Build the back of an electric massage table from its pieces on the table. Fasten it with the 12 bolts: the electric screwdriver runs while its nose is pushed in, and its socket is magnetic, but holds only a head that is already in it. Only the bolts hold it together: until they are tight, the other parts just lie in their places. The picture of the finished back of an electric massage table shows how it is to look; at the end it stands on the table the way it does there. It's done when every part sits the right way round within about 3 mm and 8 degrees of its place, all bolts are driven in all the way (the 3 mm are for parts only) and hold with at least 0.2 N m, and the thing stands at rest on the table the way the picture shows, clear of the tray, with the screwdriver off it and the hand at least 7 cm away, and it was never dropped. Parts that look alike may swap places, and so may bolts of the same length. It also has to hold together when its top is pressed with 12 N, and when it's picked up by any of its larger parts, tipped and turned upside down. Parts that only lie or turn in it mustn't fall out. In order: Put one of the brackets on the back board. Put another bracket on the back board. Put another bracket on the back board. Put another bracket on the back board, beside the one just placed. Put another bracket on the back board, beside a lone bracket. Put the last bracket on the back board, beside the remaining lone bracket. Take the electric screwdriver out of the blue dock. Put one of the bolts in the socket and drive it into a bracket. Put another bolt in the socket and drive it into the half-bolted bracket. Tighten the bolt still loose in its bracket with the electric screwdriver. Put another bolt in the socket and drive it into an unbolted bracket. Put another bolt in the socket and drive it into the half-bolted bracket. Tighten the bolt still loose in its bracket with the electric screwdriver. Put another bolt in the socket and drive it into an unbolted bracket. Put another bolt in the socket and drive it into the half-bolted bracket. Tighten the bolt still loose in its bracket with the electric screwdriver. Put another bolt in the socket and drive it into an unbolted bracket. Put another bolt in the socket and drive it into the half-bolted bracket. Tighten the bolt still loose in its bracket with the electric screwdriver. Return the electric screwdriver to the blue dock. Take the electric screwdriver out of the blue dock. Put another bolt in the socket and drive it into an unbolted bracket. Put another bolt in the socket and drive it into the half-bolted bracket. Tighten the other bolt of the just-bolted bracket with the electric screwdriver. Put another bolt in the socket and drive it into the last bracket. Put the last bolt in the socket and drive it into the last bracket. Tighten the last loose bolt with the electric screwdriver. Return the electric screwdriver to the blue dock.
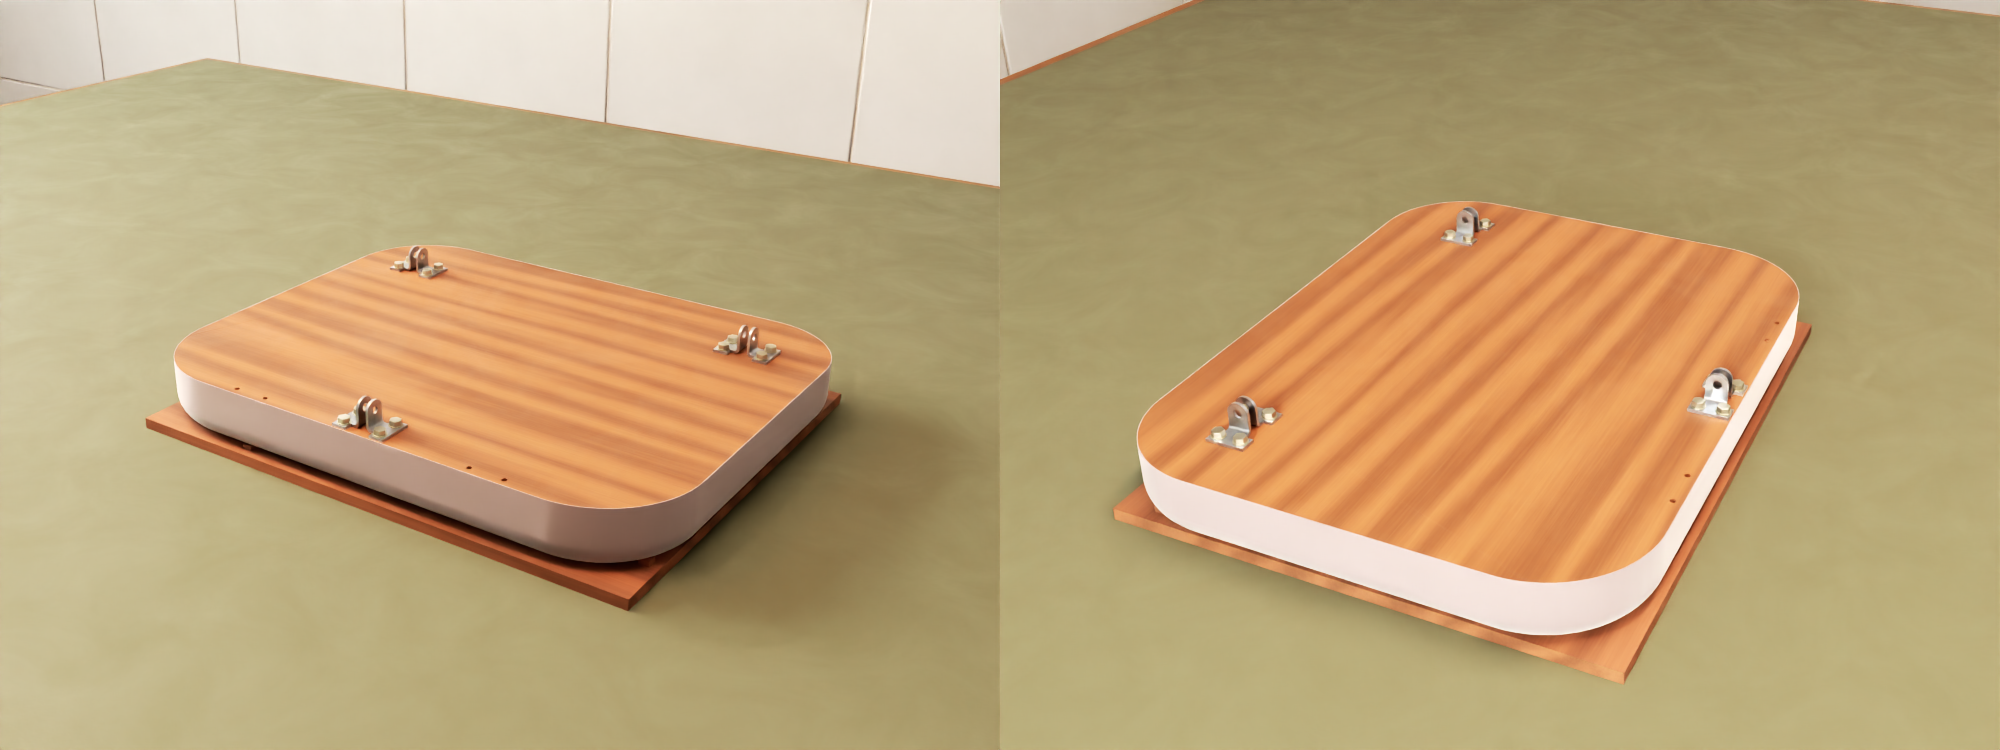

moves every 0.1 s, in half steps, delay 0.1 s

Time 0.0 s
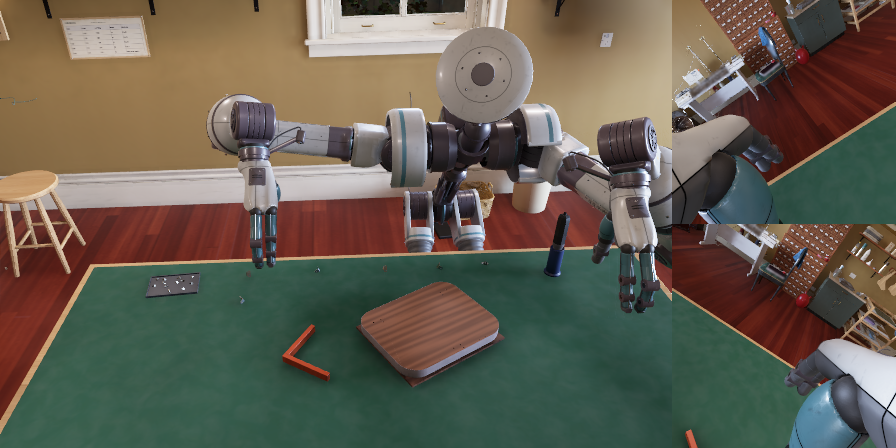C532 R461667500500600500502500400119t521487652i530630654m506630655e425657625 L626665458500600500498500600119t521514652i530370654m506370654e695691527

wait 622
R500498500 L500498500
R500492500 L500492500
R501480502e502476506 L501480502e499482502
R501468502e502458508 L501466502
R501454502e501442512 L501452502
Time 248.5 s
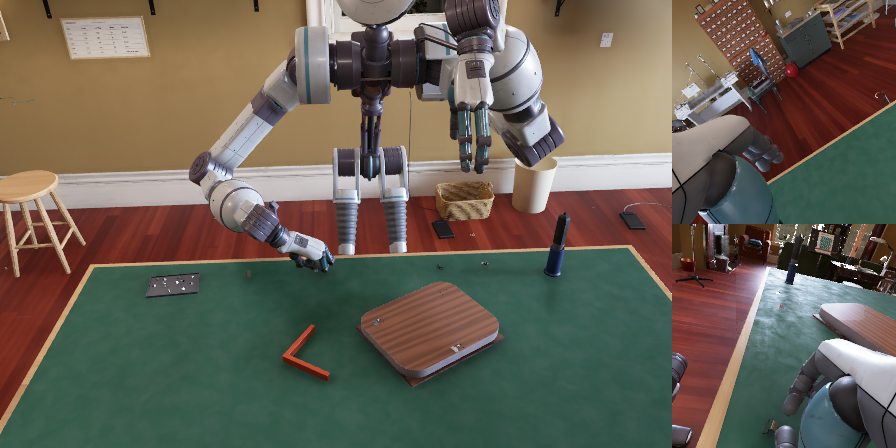C532 R479756592511595530597497474005t524540633i526576636m509554593e392715675 L559615498500600500498500600119t521514652i530370654m506370654e619644572

R503518503
R502514501
R500510500t500501500i500499500
Rt500504500i500496500
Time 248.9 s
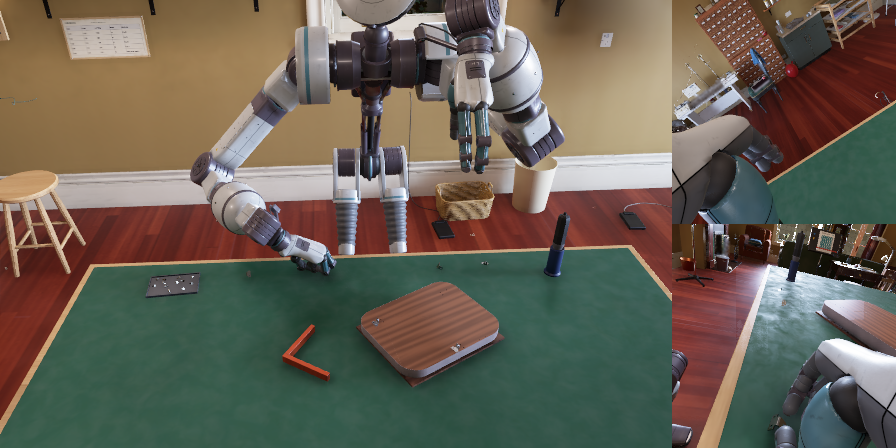C532 R480759593511595530597497474005t524540633i526576636m509554593e392716676 L559615498500600500498500600119t521514652i530370654m506370654e619644572

R500502500498500501500t500505500i501495500
Ri501495500
Rt500504500i501495500
Rt500503500i500495500
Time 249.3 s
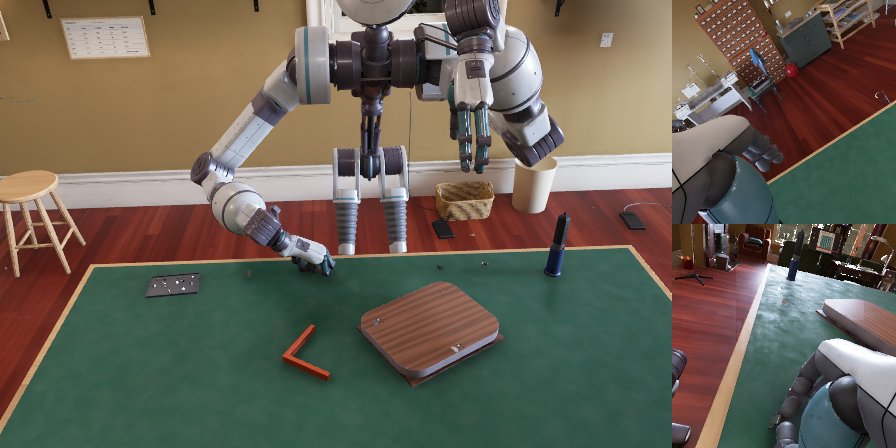C532 R480759593510595529597497474000t524545633i527571636m509554593e392716676 L559615498500600500498500600119t521514652i530370654m506370654e619644572

Rt500504500i500495500
Rt500501498i500498498m500500499
Rm500500497
Rm500499496
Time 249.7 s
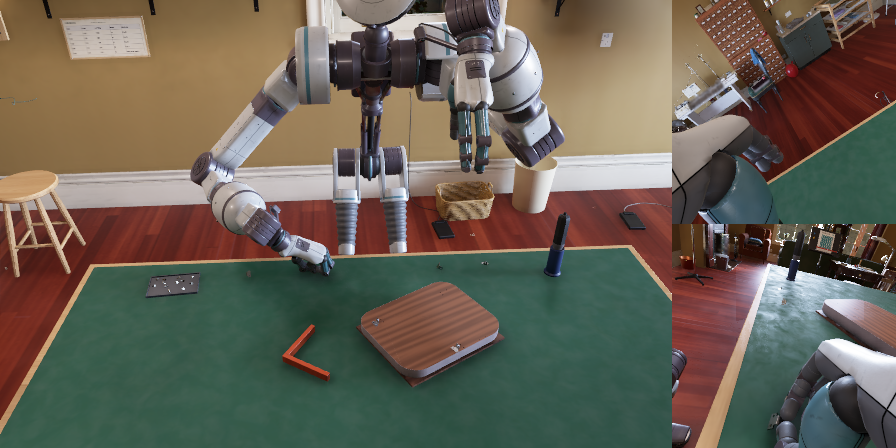C532 R480759593510595529597497474000t524545634i527569636m509554592e392716676 L559615498500600500498500600119t521514652i530370654m506370654e619644572

Rm500500496
Ri500498499m500500496
hold
Rm500500498
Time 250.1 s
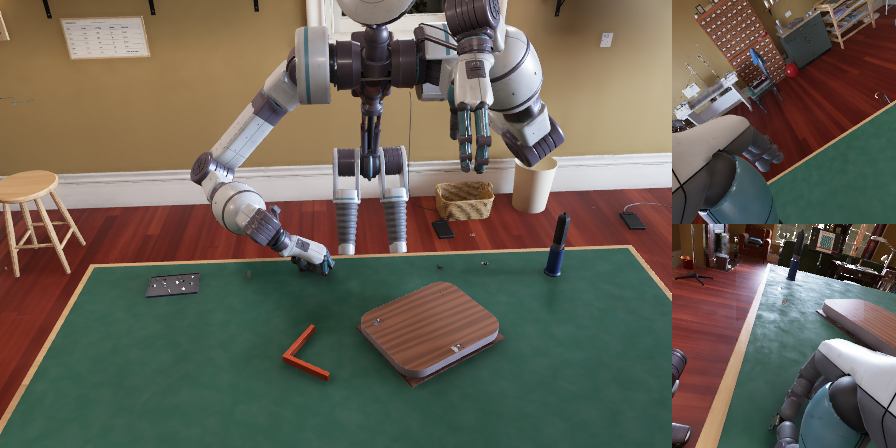C532 R480759593510595529597497474000t524545633i527569635m509554586e392716676 L559615498500600500498500600119t521514652i530370654m506370654e619644572

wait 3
R500498500498500501500
R501498502494502502500
R501496502485502504500
R501492504477500506500
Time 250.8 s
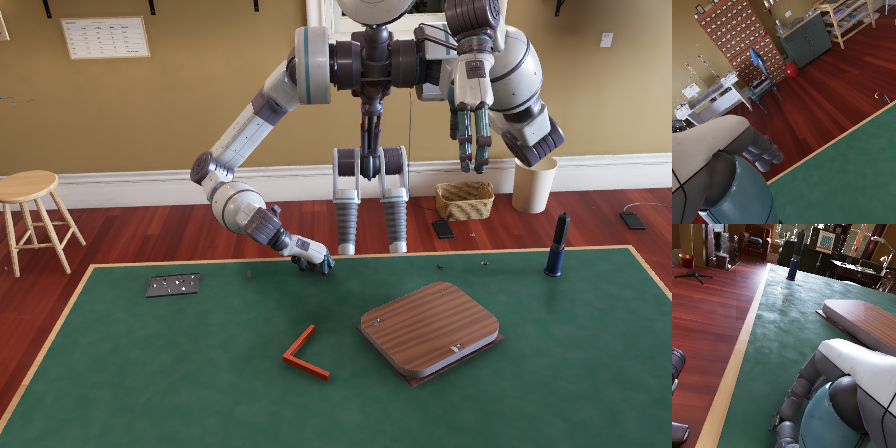C532 R480759593510596526596497473000t524545633i527569635m509554586e391715678 L559615498500600500498500600119t521514652i530370654m506370654e619644572

R501488504471500508500
R502490506465500510500
R502492506463502510500
R502490506461502509500
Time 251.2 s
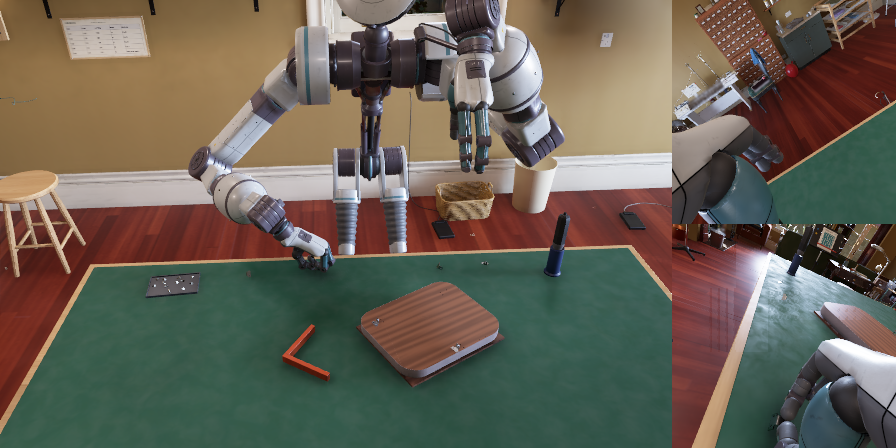C532 R480757593504600505597498474000t524545633i527569635m509554586e389712686 L559615498500600500498500600119t521514652i530370654m506370654e619644572

R502492506461500509500
R502494508461500511500
R502496506461502511500
R502496506461502511500
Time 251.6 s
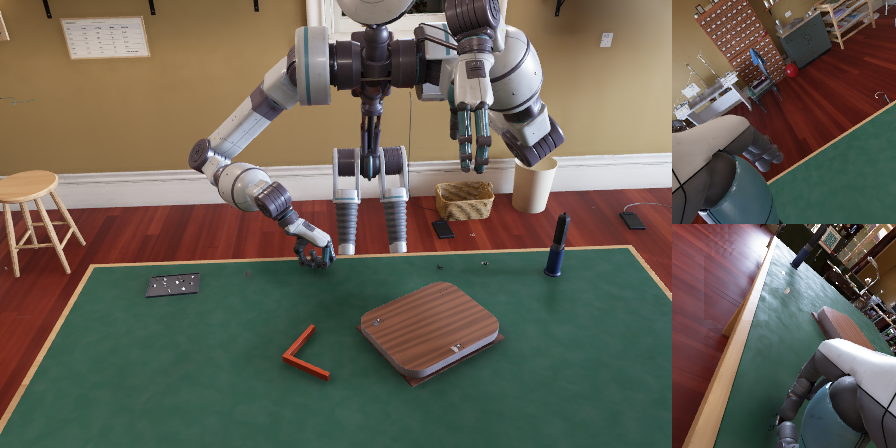C532 R480756592497598479596498474000t524545633i527569635m509554586e388710698 L559615498500600500498500600119t521514652i530370654m506370654e619644572

R502498506461500511500
R502498506461500511500
R502502506461500511500
R502502508461502509500
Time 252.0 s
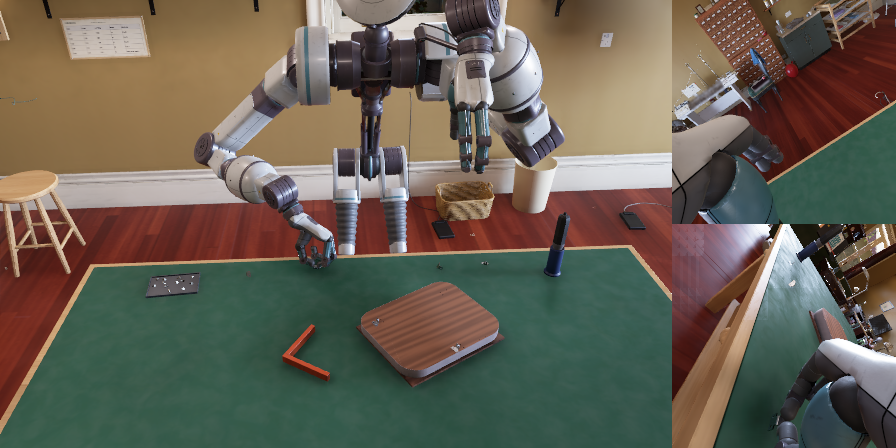C532 R480755592491590457596497474000t524545633i527569635m509554586e390710708 L559615498500600500498500600119t521514652i530370654m506370654e619644572

R502504508461502509500
R502504508459502511500
R502506506463500510500
R501506504467500509500
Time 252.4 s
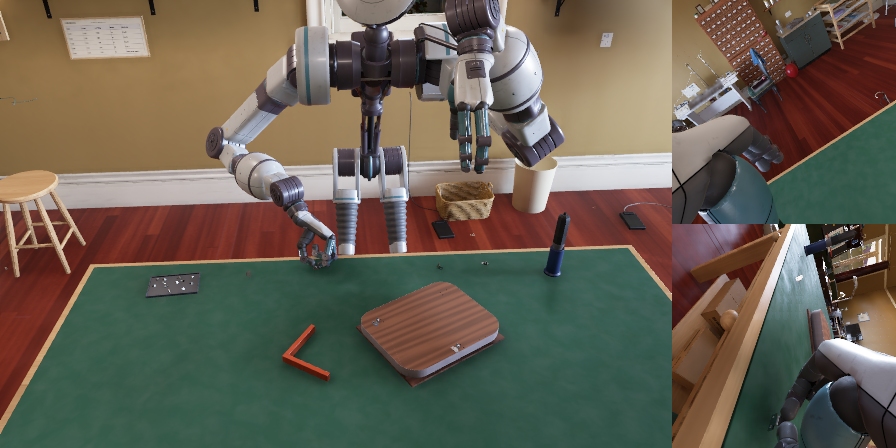C532 R480754593484571432596497473000t524545633i527569635m509554586e400711728 L559615498500600500498500600119t521514652i530370654m506370654e619644572

R501504502475500507500
R501504502483502505500
Rt500501500i500499500
Rt500499500i500501500
